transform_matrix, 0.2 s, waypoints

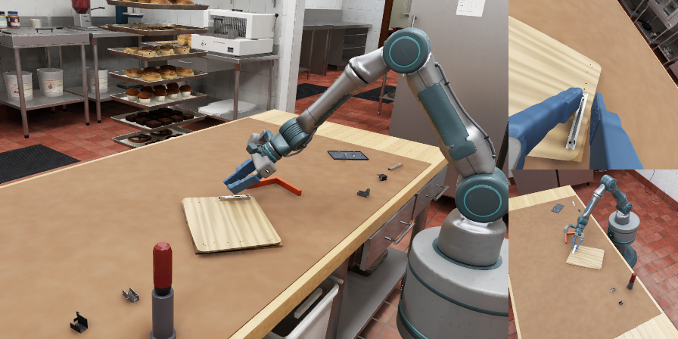R 682 212 66, 59 45 -67, 75 -61 25, 19. Base. Camera -98 1220 609, 53 -77 -36, -81 -59 7
matrix: 0.300 0.751 0.589 0.682 0.651 -0.612 0.449 0.212 0.698 0.248 -0.672 0.066; gripper: 0.019
base: 0.000 0.000 0.000

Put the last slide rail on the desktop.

matrix: 0.296 0.749 0.593 0.681 0.654 -0.611 0.446 0.210 0.697 0.256 -0.670 0.070; gripper: 0.059
